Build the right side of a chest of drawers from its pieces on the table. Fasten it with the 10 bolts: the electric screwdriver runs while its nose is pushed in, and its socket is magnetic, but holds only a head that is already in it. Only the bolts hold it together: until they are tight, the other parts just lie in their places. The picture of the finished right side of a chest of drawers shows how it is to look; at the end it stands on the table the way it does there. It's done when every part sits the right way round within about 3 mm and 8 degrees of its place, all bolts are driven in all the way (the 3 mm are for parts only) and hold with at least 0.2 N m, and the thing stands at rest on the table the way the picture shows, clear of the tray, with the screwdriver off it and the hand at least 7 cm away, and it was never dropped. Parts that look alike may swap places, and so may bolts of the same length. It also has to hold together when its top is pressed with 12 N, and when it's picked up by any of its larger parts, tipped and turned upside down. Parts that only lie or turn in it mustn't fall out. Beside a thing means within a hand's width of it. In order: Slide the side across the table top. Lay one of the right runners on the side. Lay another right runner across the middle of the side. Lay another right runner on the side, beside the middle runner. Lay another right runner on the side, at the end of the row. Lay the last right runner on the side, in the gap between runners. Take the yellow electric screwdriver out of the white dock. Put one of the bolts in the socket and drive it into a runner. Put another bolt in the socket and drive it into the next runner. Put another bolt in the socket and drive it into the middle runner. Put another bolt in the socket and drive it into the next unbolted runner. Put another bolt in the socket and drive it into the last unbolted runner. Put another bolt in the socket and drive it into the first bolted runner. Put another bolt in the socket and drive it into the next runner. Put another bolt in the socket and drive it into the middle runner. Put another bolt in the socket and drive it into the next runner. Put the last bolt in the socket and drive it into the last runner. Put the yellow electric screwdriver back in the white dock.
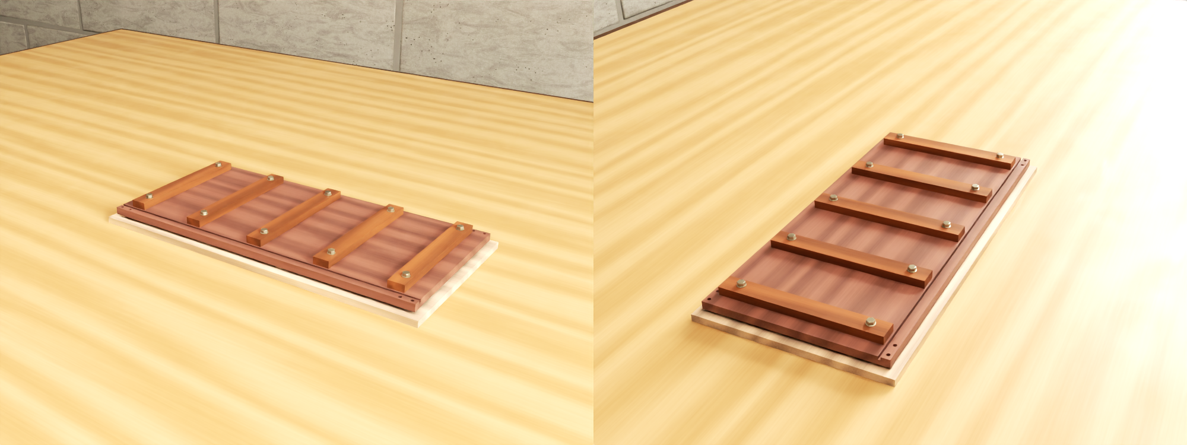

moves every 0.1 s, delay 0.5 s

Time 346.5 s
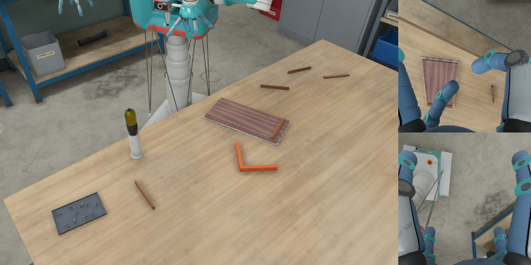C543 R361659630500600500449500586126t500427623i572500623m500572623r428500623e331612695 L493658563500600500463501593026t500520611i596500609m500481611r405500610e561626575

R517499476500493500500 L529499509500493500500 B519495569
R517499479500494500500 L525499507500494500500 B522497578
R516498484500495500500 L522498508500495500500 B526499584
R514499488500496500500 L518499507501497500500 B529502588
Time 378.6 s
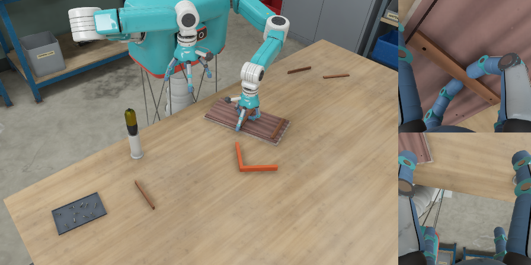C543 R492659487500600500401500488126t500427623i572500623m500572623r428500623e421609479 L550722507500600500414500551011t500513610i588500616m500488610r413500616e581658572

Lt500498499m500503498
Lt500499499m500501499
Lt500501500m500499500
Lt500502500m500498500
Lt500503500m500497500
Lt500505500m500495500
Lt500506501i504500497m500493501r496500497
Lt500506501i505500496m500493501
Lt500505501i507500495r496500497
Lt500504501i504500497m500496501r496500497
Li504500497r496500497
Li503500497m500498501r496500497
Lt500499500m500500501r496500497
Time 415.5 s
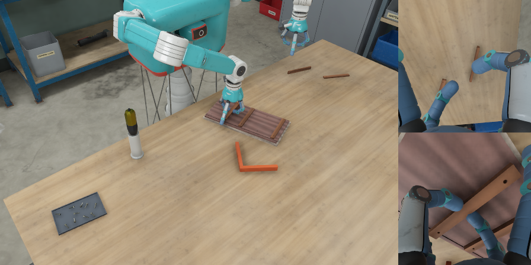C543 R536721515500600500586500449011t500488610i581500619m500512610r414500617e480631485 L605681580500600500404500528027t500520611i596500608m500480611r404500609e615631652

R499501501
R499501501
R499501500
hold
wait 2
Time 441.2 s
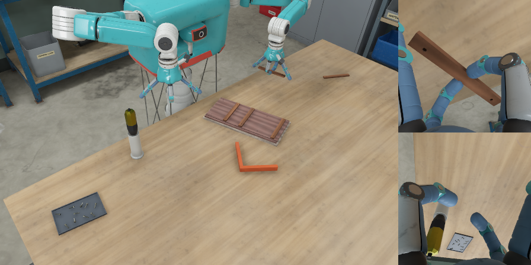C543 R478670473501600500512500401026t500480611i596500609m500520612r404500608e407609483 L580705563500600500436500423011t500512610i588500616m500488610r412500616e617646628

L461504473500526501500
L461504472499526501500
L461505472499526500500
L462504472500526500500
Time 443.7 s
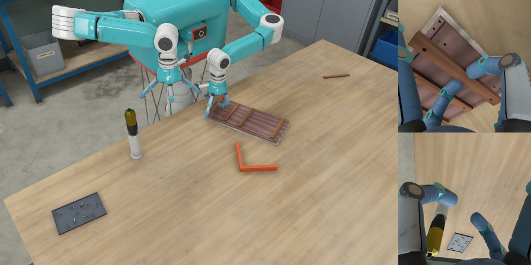C543 R478670473501600500512500401026t500480611i596500609m500520612r404500608e407609482 L520716520500600500414500551011t500512610i588500616m500488611r412500616e575655568

hold
hold
hold
hold
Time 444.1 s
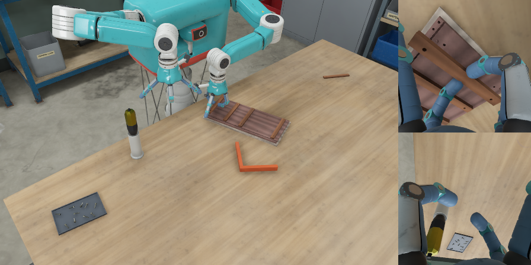C543 R478670473501600500512500401026t500480611i596500609m500520612r404500608e407609482 L520716521500600500414500551011t500512610i588500616m500488611r412500616e575655568

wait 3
L500499501
L501502504
L502505506
L503507508
L502508508
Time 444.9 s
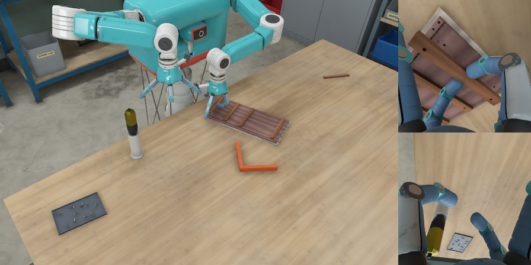C543 R478670473501600500512500401026t500480611i596500609m500520612r404500608e407609482 L520716521500600500414500551011t500512610i588500616m500488611r412500616e575655568

L501506506
L500503503
hold
L499499501
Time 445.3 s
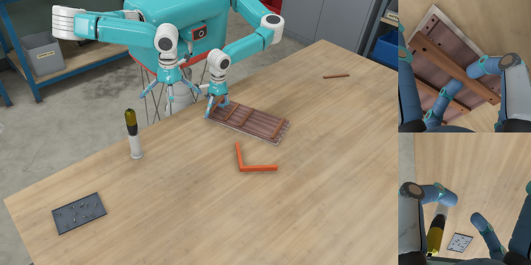C543 R478670473501600500512500401026t500480611i596500609m500520612r404500608e407609482 L520717522500600500414500552011t500512610i588500616m500488611r412500616e575655569

hold
hold
hold
hold
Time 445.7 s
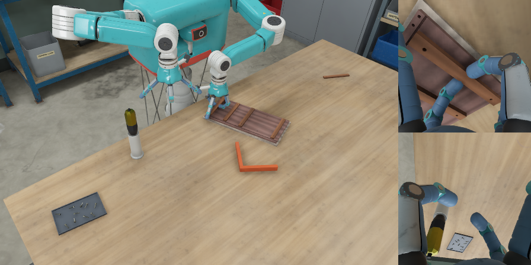C543 R478670473501600500512500401026t500480611i596500609m500520612r404500608e407609482 L521721524500600500414500551011t500512610i588500616m500488611r412500616e577657570

hold
hold
hold
Lm500505498
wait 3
L500499500m500504497
L500500500
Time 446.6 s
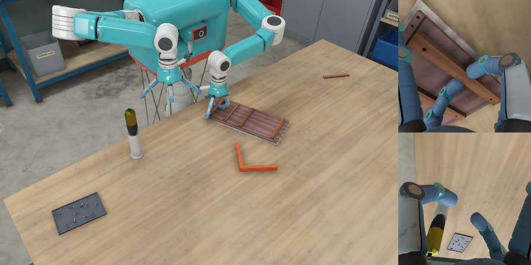C543 R478670473501600500512500401026t500480611i596500609m500520612r404500608e407609482 L521721524500600500414500551011t500512610i588500616m500488611r412500616e577657570

L499501501
L499501501
L500501501
hold
hold
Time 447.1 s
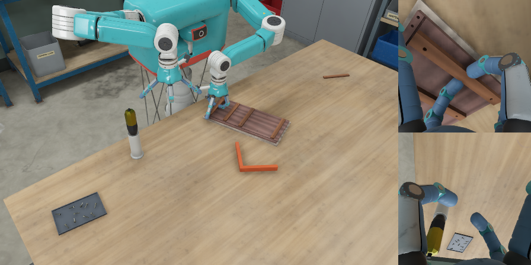C543 R478670473501600500512500401026t500480611i596500609m500520612r404500608e407609482 L521721524500600500414500551011t500513611i588500616m500488611r412500616e577657570

hold
hold
hold
hold
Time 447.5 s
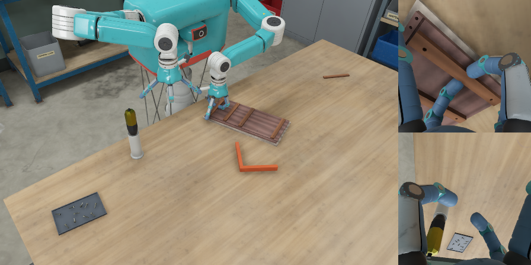C543 R478670473501600500512500401026t500480611i596500609m500520612r404500608e407609482 L521722524500600500414500551011t500513611i588500616m500488610r412500616e577658570

hold
L500499500
hold
hold
hold
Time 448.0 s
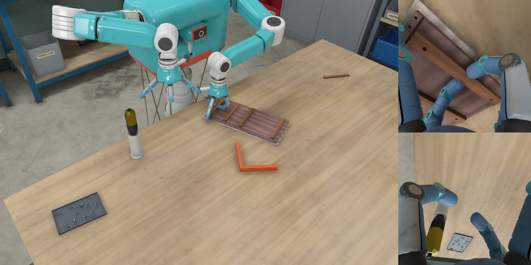C543 R478670473501600500512500401026t500480611i596500609m500520612r404500608e407609482 L521722524500600500414500551010t500512610i588500616m500489610r412500616e577658570

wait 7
L500499500500499500500
hold
hold
hold
hold
hold
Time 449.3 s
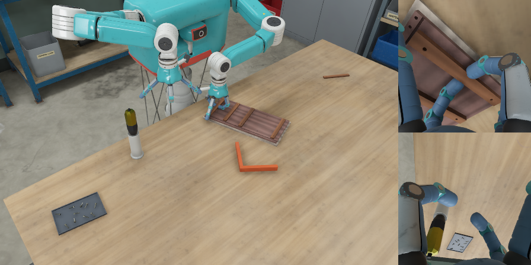C543 R478670473501600500512500401026t500480611i596500609m500520612r404500608e407609482 L521722524500600500414500551010t500512610i588500616m500489610r412500616e577658570

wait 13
Lm500503499
Lt500499500m500501500
Lt500501500m500499500
Lt500502500m500498500
Lt500503500m500497500
Lt500504500m500496500
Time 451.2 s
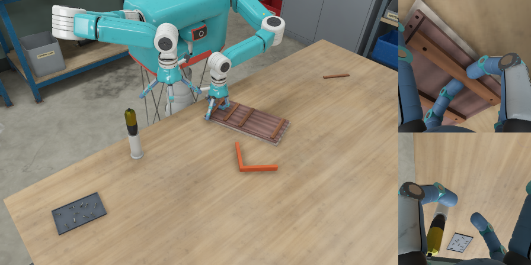C543 R478670473501600500512500401026t500480611i596500609m500520612r404500608e407609482 L521722524500600500414500551010t500512610i588500616m500489610r412500616e577658570

Lt500506501i503500498m500493501r497500498
Lt500505501i505500496r495500496
Lt500505502i507500494m500494502r493500494
Lt500504502i506500495m500495502r494500495
Lt500504502i506500495m500495502r494500495
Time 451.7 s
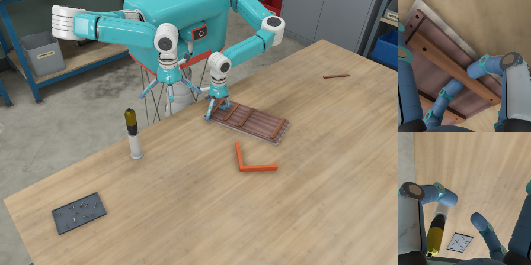C543 R478670473501600500512500401026t500480611i596500609m500520612r404500608e407609482 L521722524500600500414500551012t500513610i588500616m500488610r412500616e577658570

Li503500497
Li503500497
hold
Lt500500501m500500501
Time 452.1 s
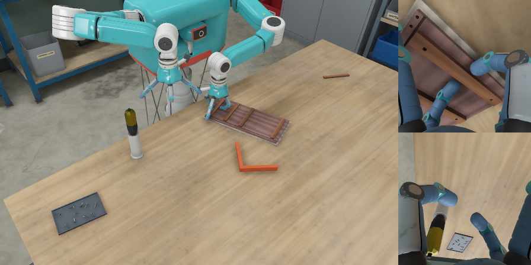C543 R478670473501600500512500401026t500480611i596500609m500520612r404500608e407609482 L521722524500600500414500551023t500519610i591500613m500482610r410500614e577658570

Lt500497499i497500502m500504498r502500501
Lt500496499i495500504m500505498r504500504
Li495500504r505500504
Lt500501501i503500498m500498501r498500498
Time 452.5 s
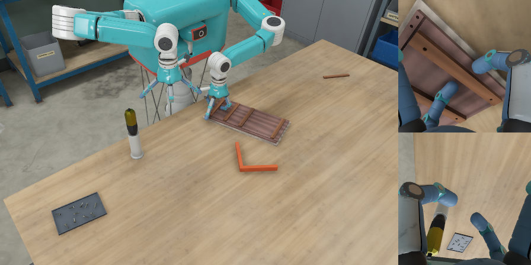C543 R478670473501600500512500401026t500480611i596500609m500520612r404500608e407609482 L521722524500600500414500551028t500521611i594500610m500480611r405500609e577658570

Lt500503502i504500497m500497502
hold
Lt500503502
Lt500503502m500498502
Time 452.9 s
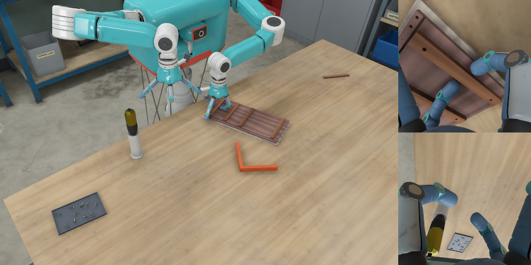C543 R478670473501600500512500401026t500480611i596500609m500520612r404500608e407609482 L521722524500600500414500551022t500518610i593500611m500483609r407500611e577658570

Lt500503502
hold
Lt500503502m500497502
hold
